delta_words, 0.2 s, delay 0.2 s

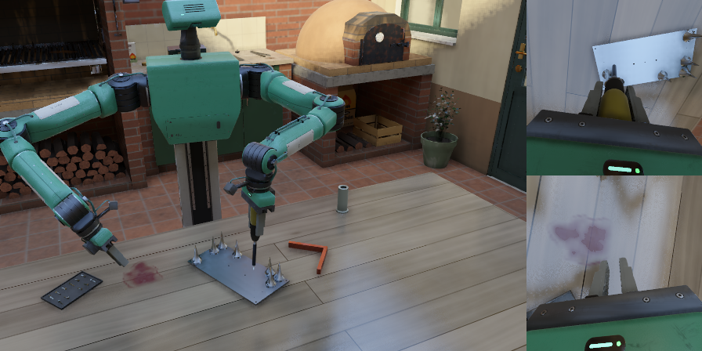R -428 779 1115, 52 85 5, 63 -34 -70, 17. L -34 661 1099, -8 100 0, -45 -4 89, 34. Base. Camera 1637, -1 42 91, 100 2 0

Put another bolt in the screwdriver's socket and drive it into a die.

R left 57 down 16 near 9 tipnear 16 ccw 27 tipleft 8 close 5 L right 26 down 39 near 1 tipright 4 close 34 B500500500
